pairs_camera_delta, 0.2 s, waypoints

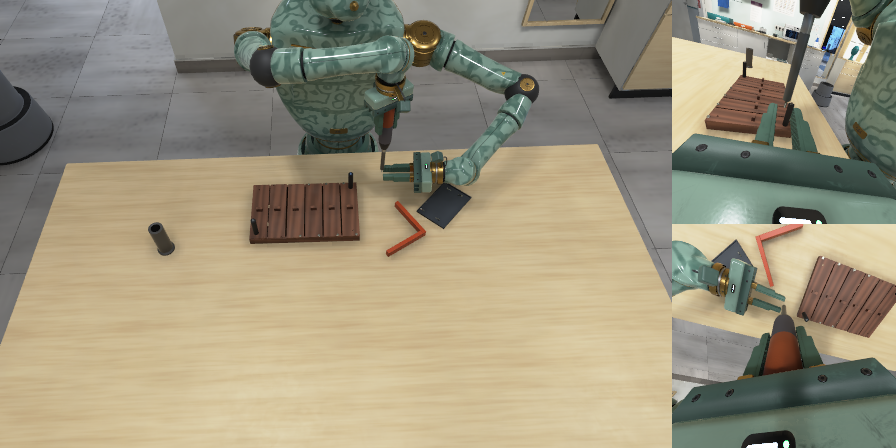R 126 -246 1257, 1 58 82, -85 43 -29, 34. L 143 -143 1402, -99 0 12, 6 -82 57, 20. Base. Camera 1190, -1 -58 -82

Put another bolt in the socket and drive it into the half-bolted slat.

R: position x=-33 y=-2 z=+7 grip=-34 | L: position x=-11 y=+0 z=+1 rotation rx=-0.8 ry=+2.7 rz=+0.5 | base forward=+0 left=+0 turn_left=+0.0
